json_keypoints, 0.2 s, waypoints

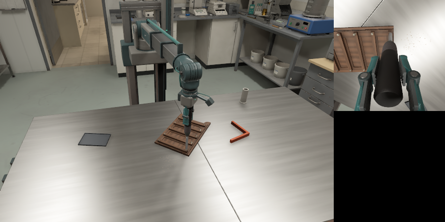R 865 41 208, -1 1 -100, 73 -68 -1, 31. Base. Camera 1616 -243 773, -81 20 -55, 24 97 0
{"arm": {"points": [865.8, 40.2, 328.5, 846.2, 58.9, 208.8, 883.6, 23.8, 208.2]}, "base": [0.0, 0.0, 0.000]}

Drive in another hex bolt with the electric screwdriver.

{"arm": {"points": [865.3, 40.3, 326.5, 857.2, 48.3, 206.6, 871.8, 34.6, 206.4]}}
